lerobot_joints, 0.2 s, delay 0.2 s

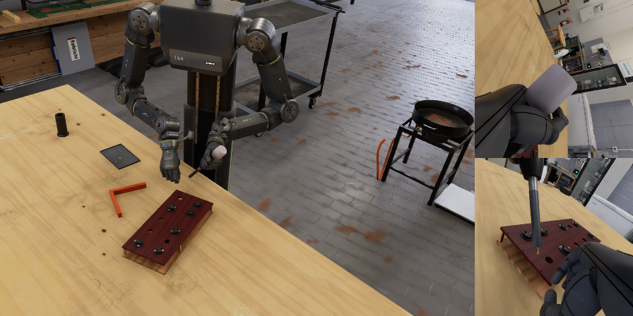R joints 1 17 -50 109 -10 -54 52, 381 25 822, 6 27 -96, 98 18 12, 3, tips 14 28 91, 15 51 92, 5 37 62, -8 34 55, -18 32 50. L joints -12 26 -36 117 -71 -44 -154, 455 126 988, 83 -48 27, -55 -70 45, 0, tips 29 -53 86, 17 -31 59, 5 -29 59, -7 -26 55, -18 -25 53. Torso joints 817. Base. Camera 1541 431 1787, -81 -14 -57, -22 97 8
{"right_j1.pos": 0.5, "right_j2.pos": 17.2, "right_j3.pos": -49.7, "right_j4.pos": 108.5, "right_j5.pos": -10.4, "right_j6.pos": -54.4, "right_j7.pos": 52.0, "right_grip.pos": 3, "right_thumb_x.pos": 14.2, "right_thumb_y.pos": 28.4, "right_thumb_z.pos": 90.7, "right_index_x.pos": 15.0, "right_index_y.pos": 50.5, "right_index_z.pos": 91.8, "right_middle_x.pos": 5.4, "right_middle_y.pos": 36.6, "right_middle_z.pos": 62.0, "right_ring_x.pos": -8.4, "right_ring_y.pos": 33.8, "right_ring_z.pos": 55.0, "right_little_x.pos": -17.7, "right_little_y.pos": 32.5, "right_little_z.pos": 49.6, "left_j1.pos": -12.3, "left_j2.pos": 25.6, "left_j3.pos": -36.0, "left_j4.pos": 117.4, "left_j5.pos": -71.0, "left_j6.pos": -44.2, "left_j7.pos": -154.4, "left_grip.pos": 0, "left_thumb_x.pos": 29.4, "left_thumb_y.pos": -53.5, "left_thumb_z.pos": 86.3, "left_index_x.pos": 16.6, "left_index_y.pos": -30.5, "left_index_z.pos": 58.5, "left_middle_x.pos": 4.6, "left_middle_y.pos": -29.3, "left_middle_z.pos": 58.8, "left_ring_x.pos": -7.2, "left_ring_y.pos": -25.6, "left_ring_z.pos": 55.4, "left_little_x.pos": -18.1, "left_little_y.pos": -24.8, "left_little_z.pos": 53.3, "t1.pos": 817.1, "forward.pos": 0.0, "left.pos": 0.0, "turn_left.pos": 0.0}

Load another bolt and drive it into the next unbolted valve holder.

{"right_j1.pos": 7.7, "right_j2.pos": 17.9, "right_j3.pos": -50.6, "right_j4.pos": 107.4, "right_j5.pos": -5.8, "right_j6.pos": -55.3, "right_j7.pos": 45.6, "right_grip.pos": 3, "right_thumb_x.pos": 14.0, "right_thumb_y.pos": 27.9, "right_thumb_z.pos": 90.5, "right_index_x.pos": 14.7, "right_index_y.pos": 50.3, "right_index_z.pos": 91.7, "right_middle_x.pos": 5.3, "right_middle_y.pos": 36.7, "right_middle_z.pos": 61.7, "right_ring_x.pos": -8.4, "right_ring_y.pos": 33.6, "right_ring_z.pos": 55.8, "right_little_x.pos": -17.4, "right_little_y.pos": 32.5, "right_little_z.pos": 49.4, "left_j1.pos": -2.3, "left_j2.pos": 28.4, "left_j3.pos": -39.4, "left_j4.pos": 109.3, "left_j5.pos": -77.4, "left_j6.pos": -35.2, "left_j7.pos": -157.2, "left_grip.pos": 0, "left_thumb_x.pos": 28.4, "left_thumb_y.pos": -56.9, "left_thumb_z.pos": 84.0, "left_index_x.pos": 18.1, "left_index_y.pos": -39.5, "left_index_z.pos": 46.5, "left_middle_x.pos": 4.4, "left_middle_y.pos": -37.5, "left_middle_z.pos": 48.9, "left_ring_x.pos": -7.6, "left_ring_y.pos": -34.6, "left_ring_z.pos": 43.4, "left_little_x.pos": -18.7, "left_little_y.pos": -32.8, "left_little_z.pos": 39.1, "t1.pos": 817.2, "forward.pos": 0.1, "left.pos": -0.1, "turn_left.pos": 0.0}
